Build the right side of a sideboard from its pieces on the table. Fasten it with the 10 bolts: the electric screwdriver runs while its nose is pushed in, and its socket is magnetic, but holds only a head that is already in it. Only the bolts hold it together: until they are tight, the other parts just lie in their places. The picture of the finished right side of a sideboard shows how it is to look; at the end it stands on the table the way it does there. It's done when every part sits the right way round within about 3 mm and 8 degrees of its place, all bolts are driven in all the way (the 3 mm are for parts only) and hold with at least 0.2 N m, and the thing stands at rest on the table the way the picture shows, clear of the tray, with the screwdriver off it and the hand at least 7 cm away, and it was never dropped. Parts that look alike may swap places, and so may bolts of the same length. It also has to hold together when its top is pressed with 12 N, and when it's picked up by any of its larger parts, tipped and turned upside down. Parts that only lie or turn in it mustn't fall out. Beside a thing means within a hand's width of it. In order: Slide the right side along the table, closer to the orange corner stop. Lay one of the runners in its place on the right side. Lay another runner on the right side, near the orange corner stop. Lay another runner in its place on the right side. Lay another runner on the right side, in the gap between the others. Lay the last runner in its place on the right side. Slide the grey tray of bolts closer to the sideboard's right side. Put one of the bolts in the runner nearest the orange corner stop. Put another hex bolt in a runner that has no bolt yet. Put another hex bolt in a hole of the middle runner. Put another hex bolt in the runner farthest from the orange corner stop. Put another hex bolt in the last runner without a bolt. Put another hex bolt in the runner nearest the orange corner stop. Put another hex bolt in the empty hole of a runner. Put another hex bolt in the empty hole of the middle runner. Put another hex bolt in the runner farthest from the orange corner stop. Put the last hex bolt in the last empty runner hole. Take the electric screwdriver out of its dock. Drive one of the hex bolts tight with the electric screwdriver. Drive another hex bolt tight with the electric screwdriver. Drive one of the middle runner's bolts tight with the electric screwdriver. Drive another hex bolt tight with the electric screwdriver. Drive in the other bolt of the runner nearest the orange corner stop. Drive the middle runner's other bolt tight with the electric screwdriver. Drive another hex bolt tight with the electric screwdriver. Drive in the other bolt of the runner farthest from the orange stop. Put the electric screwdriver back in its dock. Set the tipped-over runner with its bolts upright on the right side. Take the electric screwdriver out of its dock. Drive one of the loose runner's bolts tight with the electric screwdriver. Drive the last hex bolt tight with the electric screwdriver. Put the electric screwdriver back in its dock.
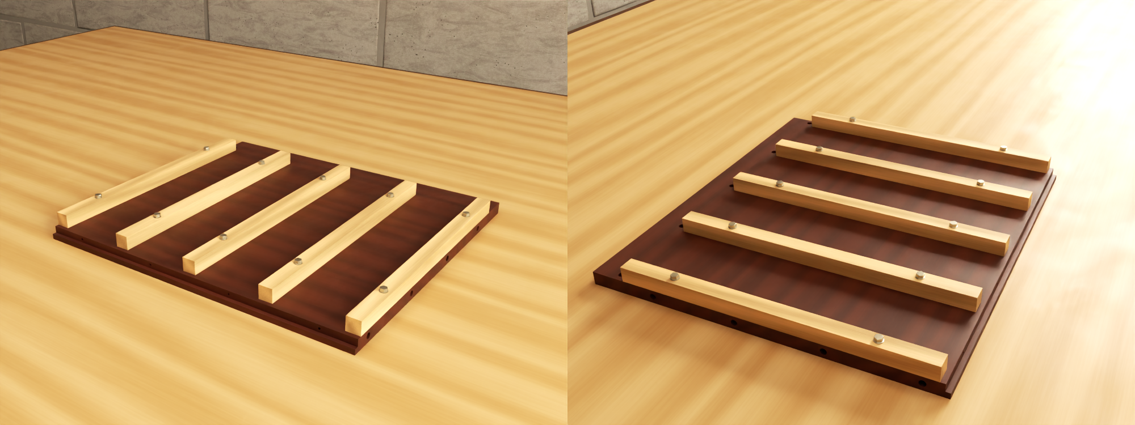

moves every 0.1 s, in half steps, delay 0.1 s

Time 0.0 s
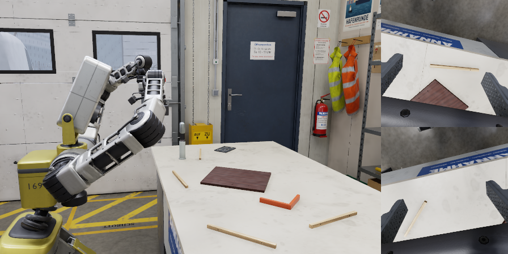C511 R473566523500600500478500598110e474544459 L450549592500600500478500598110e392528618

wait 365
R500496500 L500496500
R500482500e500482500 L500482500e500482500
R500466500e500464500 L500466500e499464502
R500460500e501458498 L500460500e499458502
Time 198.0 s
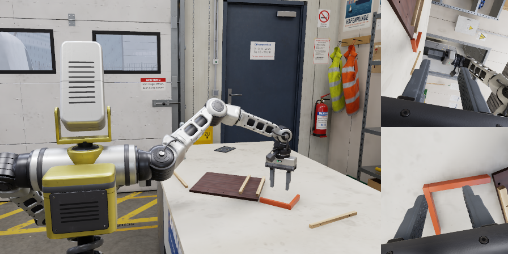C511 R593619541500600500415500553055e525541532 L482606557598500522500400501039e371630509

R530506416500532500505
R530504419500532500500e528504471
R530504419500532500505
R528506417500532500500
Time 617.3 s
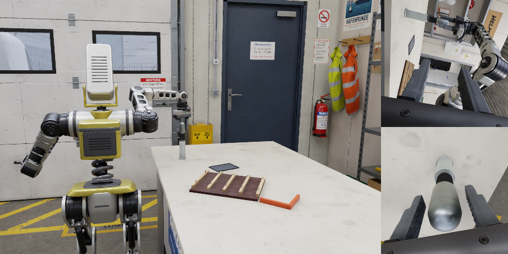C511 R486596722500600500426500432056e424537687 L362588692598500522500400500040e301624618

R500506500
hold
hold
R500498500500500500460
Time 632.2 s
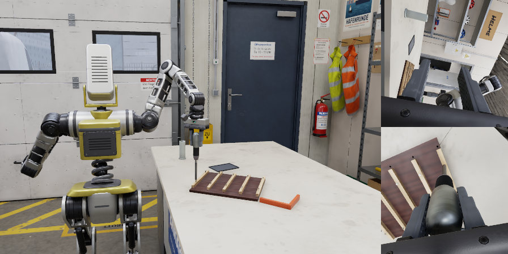C511 R509590600500600500411500546035e474502654 L362588692598500522500400500040e301624618

hold
R500502500
R500502500
R499502502
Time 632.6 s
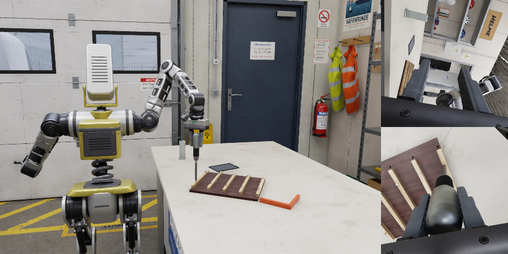C511 R509591600500600500411500546035e474502654 L362588692598500522500400500040e300624618

R499502502
R499504502
R500506500
R500508500
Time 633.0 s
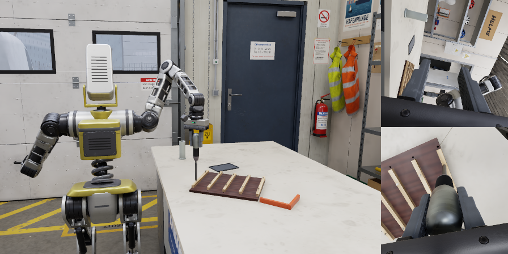C511 R509591600500600499411500546035e474502654 L362588692598500522500400500040e301624618

R500496500500500500500
hold
hold
hold
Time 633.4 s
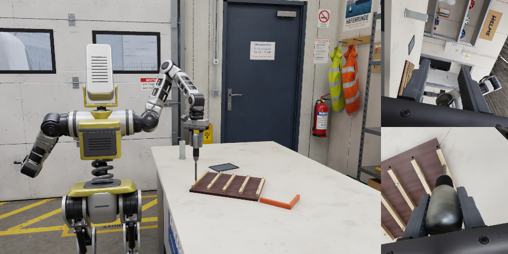C511 R509591600500600499411500546035e474502654 L362588692598500522500400500040e301624618

hold
hold
hold
hold
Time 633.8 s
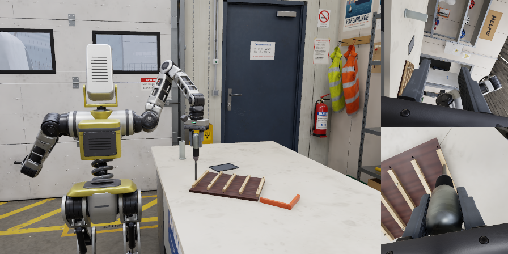C511 R509591600500600499411500546035e474502654 L362588692598500522500400500040e300624618

hold
hold
hold
hold
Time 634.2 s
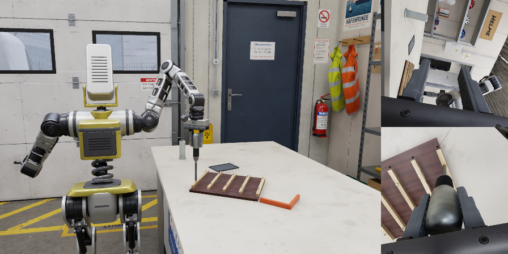C511 R509591600500600499411500546035e474502654 L362588692598500522500400500040e300624618

hold
hold
hold
hold
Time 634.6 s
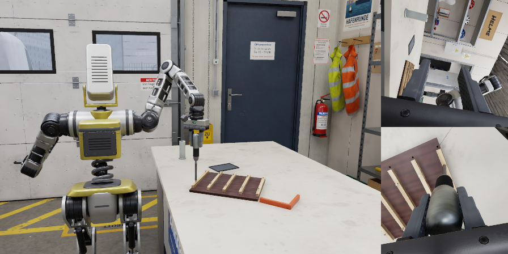C511 R509591600500600499411500546035e474502654 L362588692598500522500400500040e301624618

hold
hold
hold
hold
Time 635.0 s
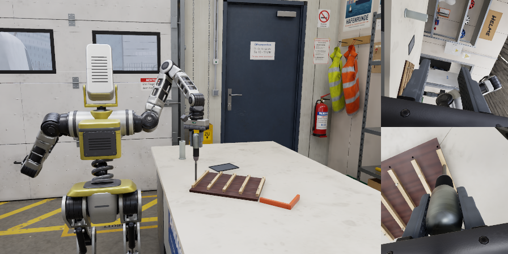C511 R509591600500600499411500546035e474502654 L362588692598500522500400500040e301624618

hold
R500502500
R500506500
R500510500
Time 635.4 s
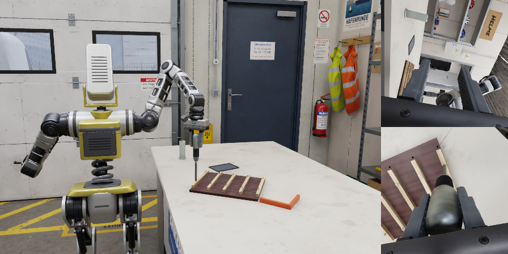C511 R509592600500600499411500546035e474502654 L362588692598500522500400500040e301624618

R499514502
R499514502
hold
R500508500
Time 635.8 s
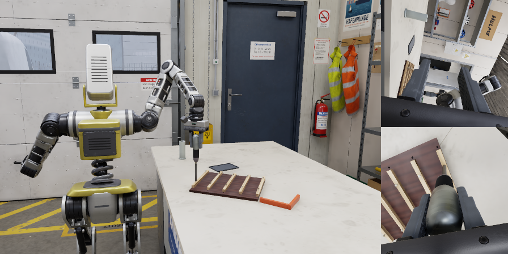C511 R509593600500600499411500546035e475502654 L362588692598500522500400500040e301624618

hold
R500510500
hold
hold
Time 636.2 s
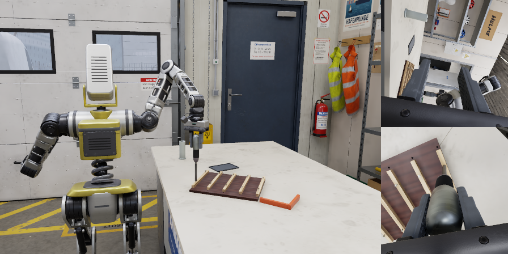C511 R509593600500600499411500546035e475502653 L362588692598500522500400500040e301624618

hold
hold
hold
hold
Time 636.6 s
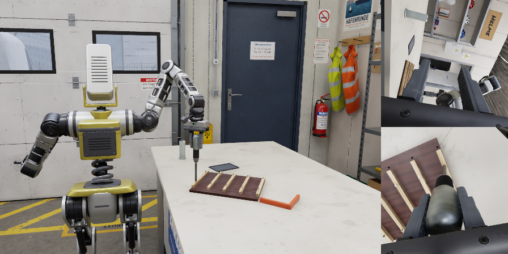C511 R509593600500600499411500546035e475502653 L362588692598500522500400500040e301624618

hold
hold
Re535536539
R500510500
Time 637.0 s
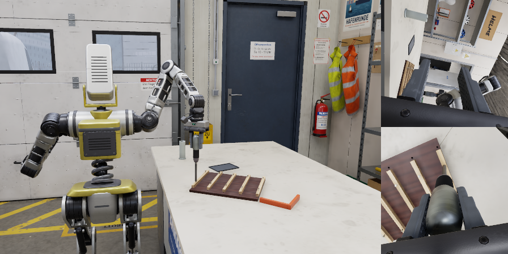C511 R509593600500600499411500546035e475502653 L362588692598500522500400500040e301624618

hold
hold
hold
hold
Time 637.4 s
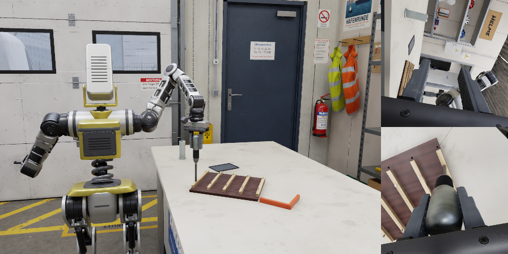C511 R509593600500600500411500546035e480506658 L362588692598500522500400500040e301624618

R499510502
hold
hold
hold
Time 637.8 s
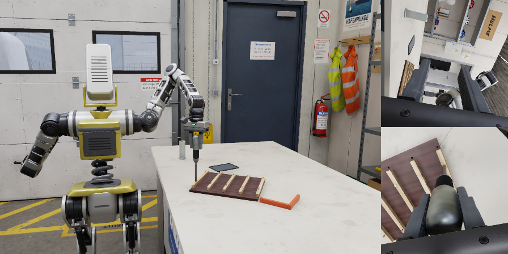C511 R509593600500600499411500546035e479506658 L362588692598500522500400500040e301624618

hold
hold
hold
hold
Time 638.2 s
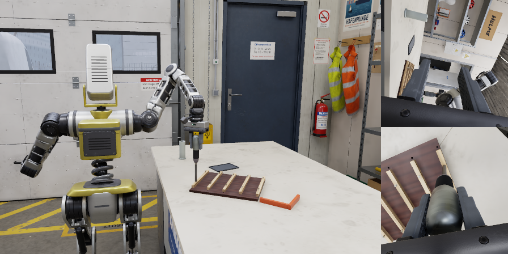C511 R509594600500600499411500546035e479507658 L362588692598500522500400500040e301624618

R500510500
hold
hold
hold
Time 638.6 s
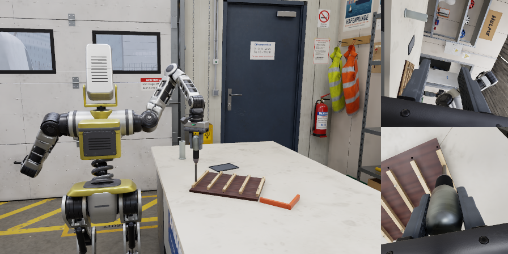C511 R509594600500600500411500546035e480506658 L362588692598500522500400500040e301624618

hold
hold
R500510500
hold
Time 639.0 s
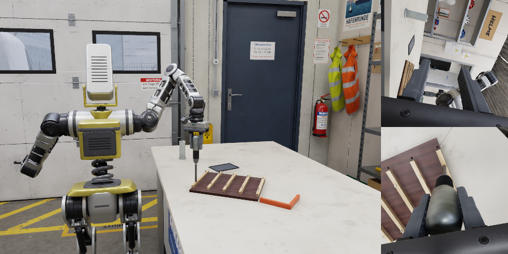C511 R509594600500600500411500546035e480507658 L362588692598500522500400500040e301624618

hold
hold
hold
hold
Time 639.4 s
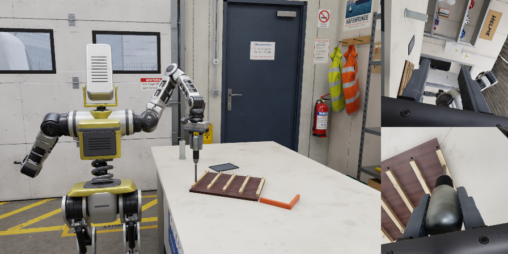C511 R509594600500600500411500546035e480507658 L362588692598500522500400500040e301624618

hold
hold
hold
R499508502
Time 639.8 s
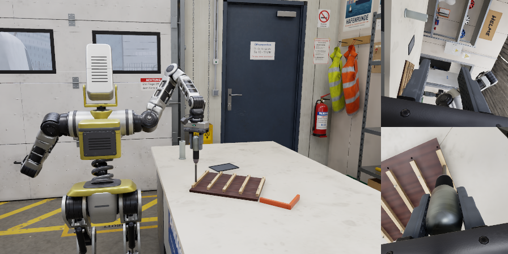C511 R509594600500600500411500546035e480507658 L362588692598500522500400500040e301624618

hold
R502508501
hold
R500510500
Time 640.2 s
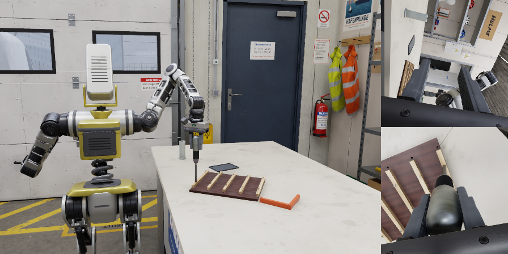C511 R509594600500600499411500545035e480506658 L362588692598500522500400500040e301624618

hold
hold
hold
hold
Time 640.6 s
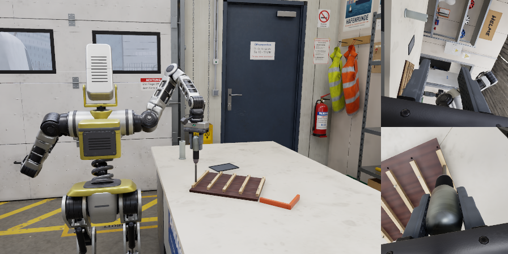C511 R509594600500600499411500546035e480507658 L362588692598500522500400500040e301624618

hold
hold
hold
hold
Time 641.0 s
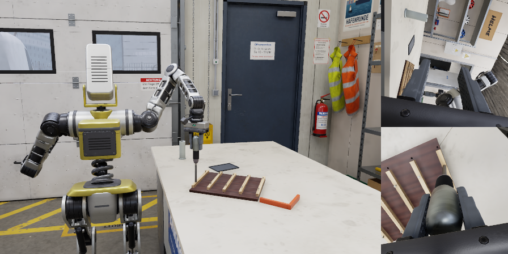C511 R509594600500600499411500546035e480507658 L362588692598500522500400500040e301624618

hold
hold
hold
hold
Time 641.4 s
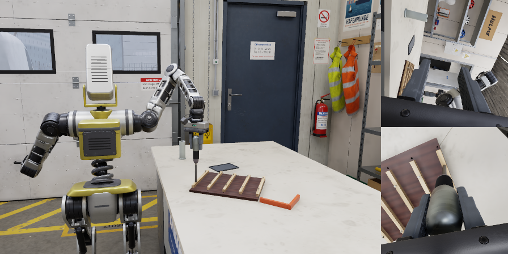C511 R509594600500600499411500546035e480507658 L362588692598500522500400500040e301624618

hold
hold
hold
hold
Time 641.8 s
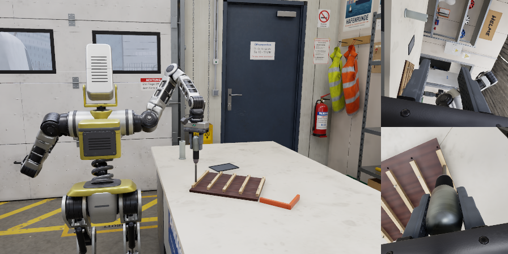C511 R509594600500600499411500546035e480507658 L362588692598500522500400500040e301624618

hold
hold
hold
hold
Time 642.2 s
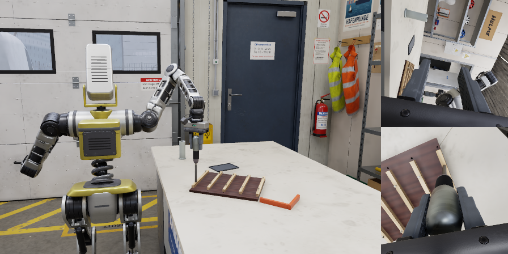C511 R509594600500600499411500546035e480507658 L362588692598500522500400500040e301624618

hold
hold
hold
hold
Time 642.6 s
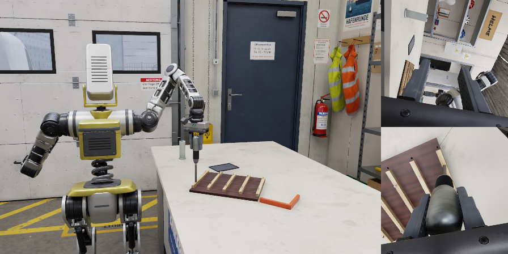C511 R509594600500600499411500546035e480507658 L362588692598500522500400500040e301624618

hold
hold
hold
hold
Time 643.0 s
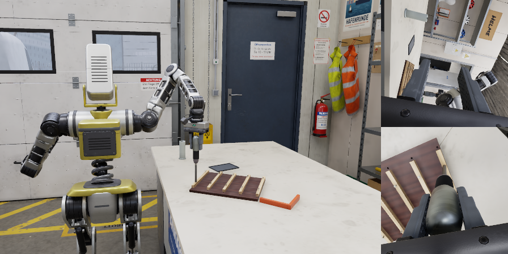C511 R509594600500600499411500546035e480507658 L362588692598500522500400500040e301624618

hold
hold
hold
hold
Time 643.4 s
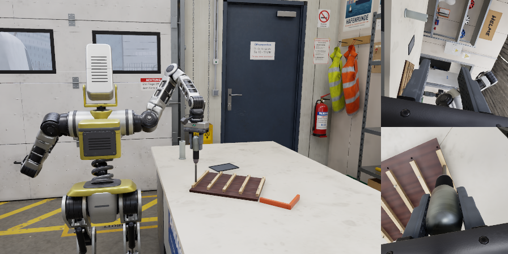C511 R509594600500600499411500546035e480507658 L362588692598500522500400500040e301624618

hold
hold
hold
hold
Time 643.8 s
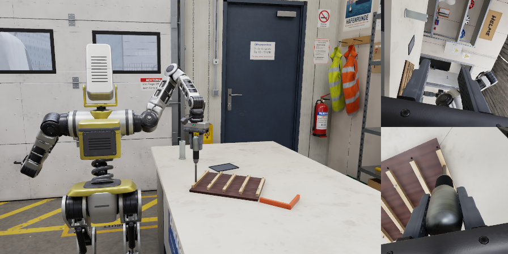C511 R509594600500600499411500546035e480507658 L362588692598500522500400500040e301624618

hold
hold
hold
hold
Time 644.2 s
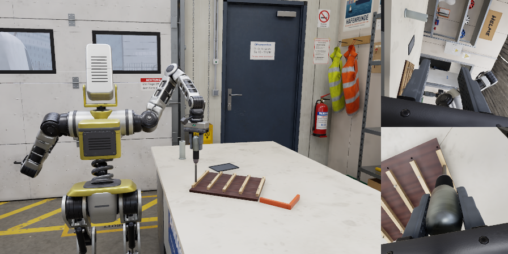C511 R509594600500600499411500546035e480507658 L362588692598500522500400500040e301624618

hold
R500504500
R500498500500498500500
R500496500500494500500
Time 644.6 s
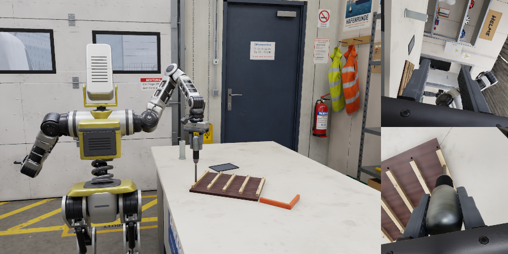C511 R509594600500600500411500546035e480507658 L362588692598500522500400500040e301624618

R500492500500492500500
R500472500500494500500
R500450500
R503462500500504500500
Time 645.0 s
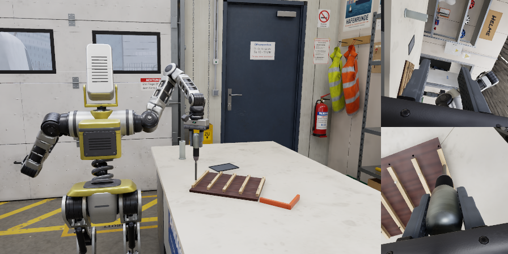C511 R509591600500600500409500542035e478506659 L362588692598500522500400500040e301624618

R511488499500510500500
R521498496500518500500
R527496496500524500500
R531496494500530500500
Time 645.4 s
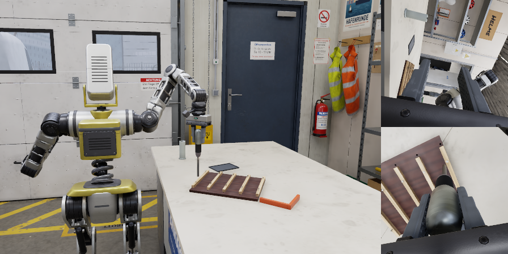C511 R512586600500600500414500551035e479507660 L362588692598500522500400500040e301624618

R538498495500534497500
R541498494498536499500
R538498495500536500500
R535500495501532498500
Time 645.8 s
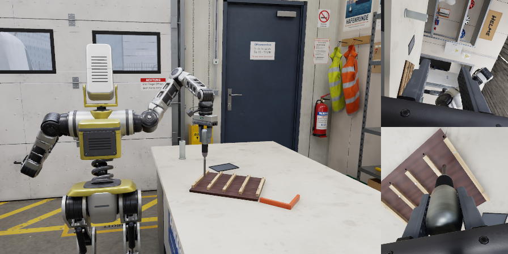C511 R519586599500600499428501569035e486512660 L362588692598500522500400500040e301624618

R529500496501528498500
R521500496500520500500
R514500499500512500500
hold
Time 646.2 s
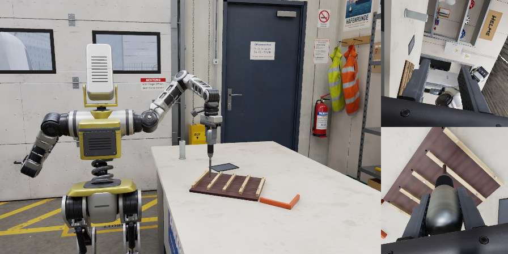C511 R526586598500600500445500583035e492515660 L362588692598500522500400500040e301624618

hold
R498498499500500500500
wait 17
R500500497
R499502494
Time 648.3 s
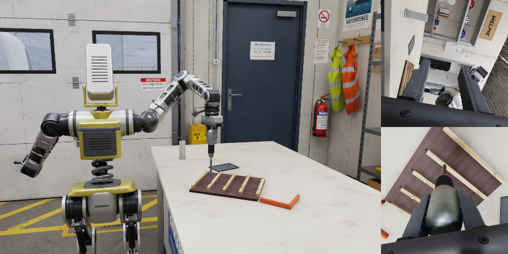C511 R527586598500600500446500584035e492516659 L362588692598500522500400500040e301624618

R499504492
R499506492e502496491
R499506492
R499506492
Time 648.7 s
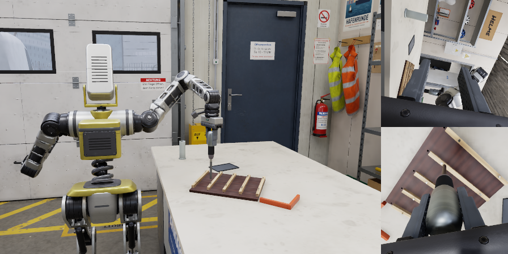C511 R527588596500600500446500584035e493516658 L362588692598500522500400500040e301624618

R499506492
R498506493
R498506496
R498504499
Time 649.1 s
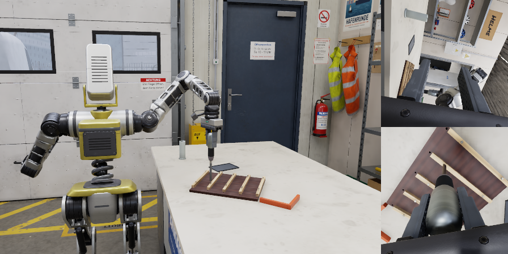C511 R526590594500600500446500584035e494516656 L362588692598500522500400500040e301624618

R500504500
hold
R500502500
R500502500
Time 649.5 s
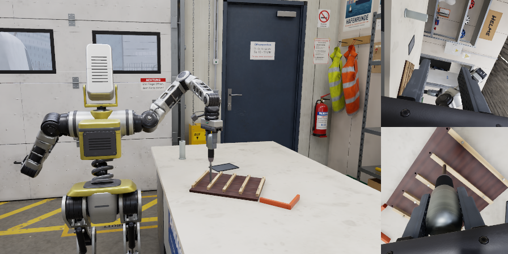C511 R526591594500600500446500584035e495516656 L362588692598500522500400500040e301624618

hold
R500500500
R500502500
hold
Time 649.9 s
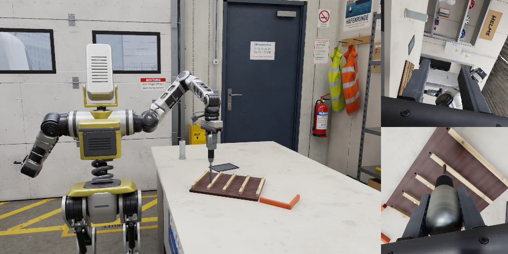C511 R526591594500600500446500584035e495516656 L362588692598500522500400500040e301624618

R500498500
hold
hold
hold
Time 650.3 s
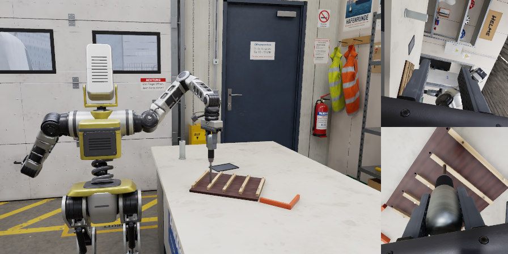C511 R526591594500600500446500584035e495516656 L362588692598500522500400500040e301624618

hold
hold
hold
hold
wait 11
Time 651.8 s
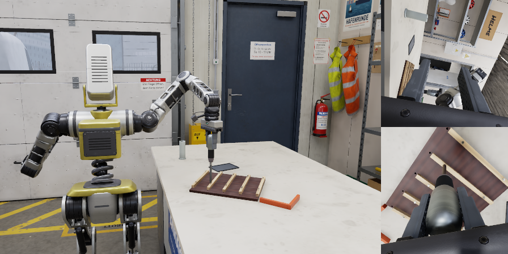C511 R526591594500600500446500584035e495516656 L362588692598500522500400500040e301624618

hold
hold
R500500500
R500504500
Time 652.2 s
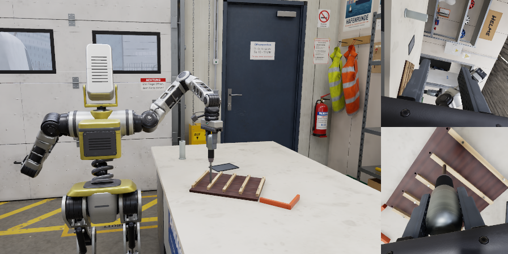C511 R526591594500600500446500584035e495516656 L362588692598500522500400500040e301624618

R502508501
hold
R500506500
R499508502
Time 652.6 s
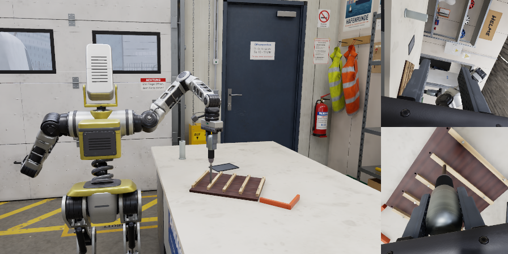C511 R526592594500600500446500584035e495516656 L362588692598500522500400500040e301624618

hold
R500506500
R500506500
R500508500
